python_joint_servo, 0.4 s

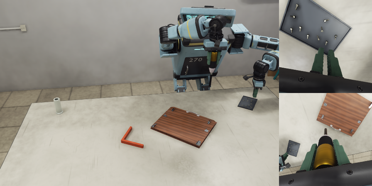R joints 150 14 -89 63 113 -109 54, 554 -93 402, 1 0 -100, -3 -100 0, 35. L joints 113 70 -97 133 -102 82 -45, 371 296 50, 0 0 -100, -95 33 0, 10. Torso joints 361. Base. Camera 1791 -573 995, -85 6 -52, 8 100 -3
right.servo_j([2.621, 0.246, -1.562, 1.098, 1.964, -1.910, 0.949])
right.gripper.move(0.035)
left.servo_j([1.964, 1.224, -1.690, 2.323, -1.777, 1.427, -0.786])
left.gripper.move(0.010)
torso.move(0.361)
base.move(0.000, 0.000, 0.000)

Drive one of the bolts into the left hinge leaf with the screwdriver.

right.servo_j([2.622, 0.245, -1.561, 1.096, 1.965, -1.912, 0.949])
right.gripper.move(0.025)
left.servo_j([1.953, 1.222, -1.694, 2.320, -1.789, 1.420, -0.785])
